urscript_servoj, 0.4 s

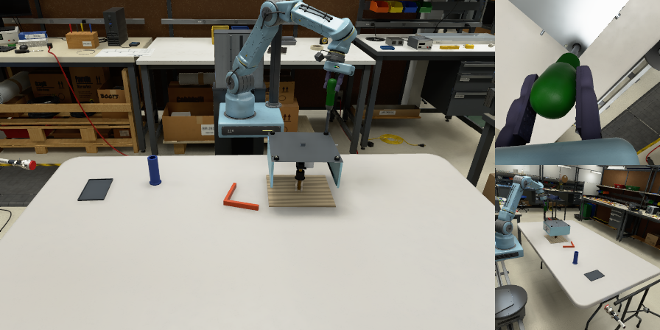R joints -36 29 7 75 -53 90 -117, 532 313 387, 29 -24 -93, -65 -76 0, 34. Torso joints 513. Base. Camera 1881 -39 811, -87 4 -49, 4 100 1
servoj([-0.6315, 0.5022, 0.1291, 1.3061, -0.9220, 1.5725, -2.0401])
rq_move(133)
set_torso([0.513])
set_base([0.000, 0.000, 0.0000])

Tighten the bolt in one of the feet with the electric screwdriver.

servoj([-0.6287, 0.5058, 0.1305, 1.3126, -0.9163, 1.5616, -2.0331])
rq_move(253)
